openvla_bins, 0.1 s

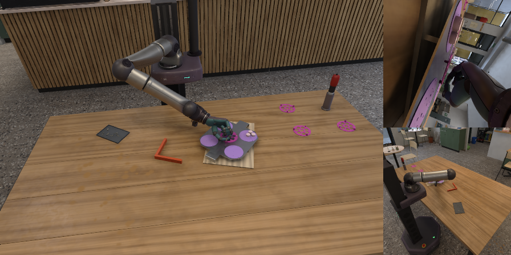R 167 62 1241, 36 85 -38, 92 -27 27, 0, tips 17 39 106, 19 51 108, 6 43 72, -9 40 64, -21 39 58. Base. Camera 877, -4 -78 -62

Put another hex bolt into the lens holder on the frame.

128 128 128 128 128 128 0 128 128 128 128 128 128 128 128 128 128 128 128 128 128 128 128 128 128
